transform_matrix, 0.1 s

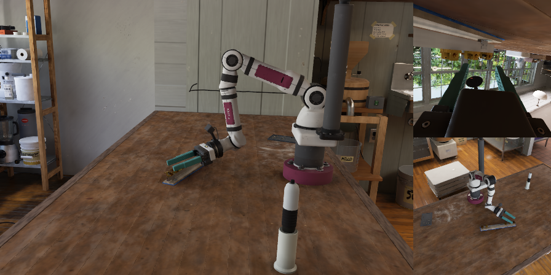R 461 117 59, 83 49 -25, -51 86 -1, 48. Camera 251 1308 470, 8 -96 -25, -100 -9 2
matrix: -0.214 -0.508 0.834 0.461 -0.135 0.861 0.490 0.117 -0.967 -0.008 -0.253 0.059; gripper: 0.048

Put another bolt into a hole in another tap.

matrix: -0.213 -0.508 0.834 0.460 -0.135 0.861 0.490 0.115 -0.968 -0.008 -0.252 0.060
